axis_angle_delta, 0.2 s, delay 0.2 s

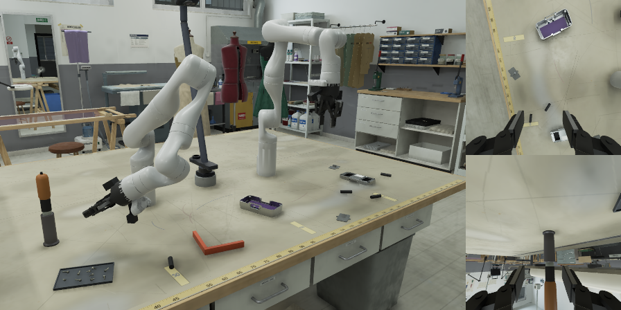R 304 -588 130, -65 -56 -51, 65 -76 0, 56. L 471 275 340, 0 -1 -100, -99 14 0, 58. Camera 1424 -866 599, -78 56 -27, 58 81 0

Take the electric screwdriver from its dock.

right position: -2.1 -8.8 0.5; rotation: -0.11 0.18 -0.98 22.7
left position: 0.0 0.0 0.0; rotation: 0.24 0.97 -0.01 0.1
